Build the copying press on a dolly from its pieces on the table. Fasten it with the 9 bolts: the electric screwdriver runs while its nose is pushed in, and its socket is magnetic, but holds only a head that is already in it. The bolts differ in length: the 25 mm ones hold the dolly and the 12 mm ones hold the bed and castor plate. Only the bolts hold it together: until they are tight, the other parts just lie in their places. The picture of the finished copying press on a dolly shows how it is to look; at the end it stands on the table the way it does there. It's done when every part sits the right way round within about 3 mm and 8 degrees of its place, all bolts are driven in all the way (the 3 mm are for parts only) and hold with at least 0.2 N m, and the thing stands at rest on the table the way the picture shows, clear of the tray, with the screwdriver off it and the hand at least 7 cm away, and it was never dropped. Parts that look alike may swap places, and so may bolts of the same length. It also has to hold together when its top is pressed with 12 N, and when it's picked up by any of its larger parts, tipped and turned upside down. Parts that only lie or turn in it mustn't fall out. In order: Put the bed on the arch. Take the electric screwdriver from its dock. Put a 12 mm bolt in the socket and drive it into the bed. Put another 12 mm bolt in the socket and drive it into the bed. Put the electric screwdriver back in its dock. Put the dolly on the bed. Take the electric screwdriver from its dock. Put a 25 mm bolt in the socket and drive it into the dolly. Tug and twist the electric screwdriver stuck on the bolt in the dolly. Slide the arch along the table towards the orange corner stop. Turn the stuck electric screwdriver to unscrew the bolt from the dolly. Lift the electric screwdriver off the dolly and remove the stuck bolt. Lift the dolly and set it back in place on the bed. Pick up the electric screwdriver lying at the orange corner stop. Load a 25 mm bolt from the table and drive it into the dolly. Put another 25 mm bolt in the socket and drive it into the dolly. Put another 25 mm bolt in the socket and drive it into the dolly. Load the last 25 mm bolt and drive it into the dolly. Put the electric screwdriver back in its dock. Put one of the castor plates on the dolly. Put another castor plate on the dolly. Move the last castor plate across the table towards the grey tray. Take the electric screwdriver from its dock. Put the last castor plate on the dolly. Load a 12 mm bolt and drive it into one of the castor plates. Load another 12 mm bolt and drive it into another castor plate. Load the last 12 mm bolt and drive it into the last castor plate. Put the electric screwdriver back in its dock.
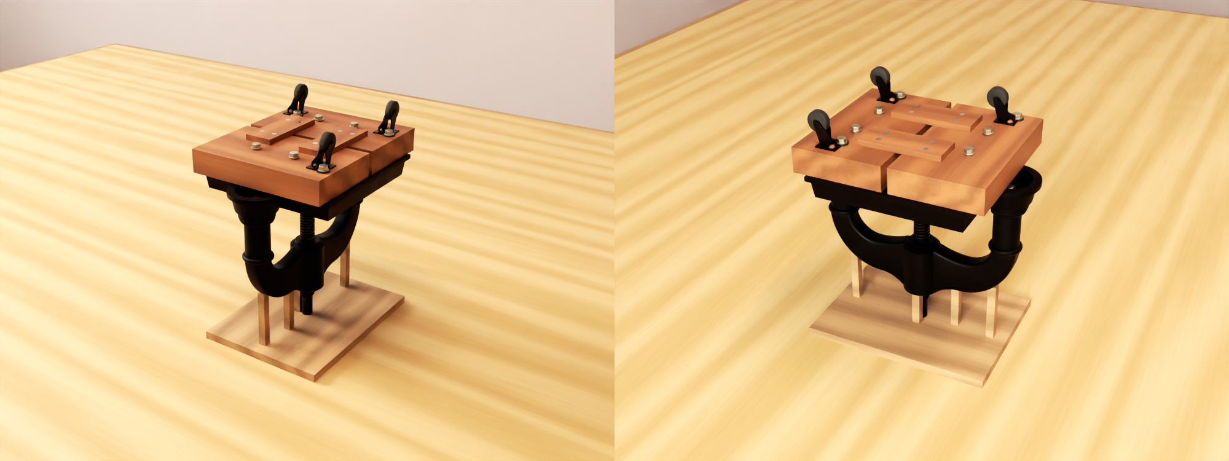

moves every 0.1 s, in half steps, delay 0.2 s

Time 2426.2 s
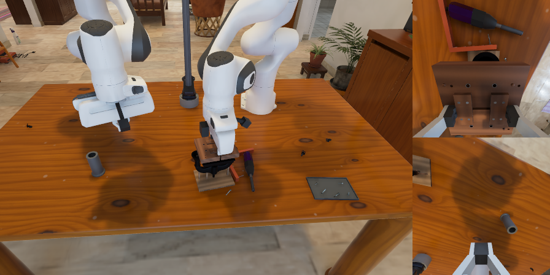C539 R439606395500600501410500456000e399499492 L510625399500600500524500403064e566508480

L520462500500490500500
L535458501500484500500
L551458505500478500500
L569462507500474500500
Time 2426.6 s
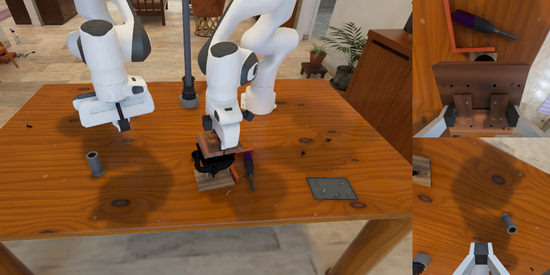C539 R439606395500600501410500456000e399499492 L514617400500600499531499405064e566504487

L582466505500470500500
L589474507501466499500
L592480507501466499500
L593486508501468499500
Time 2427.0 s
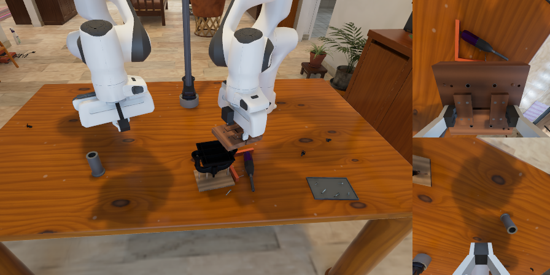C539 R439606395500600501410500456000e399499492 L529610401500600499549499413064e565501496

L598488507500466500500
L596488508500466500500
L596488508501468499500
L595492507501468499500
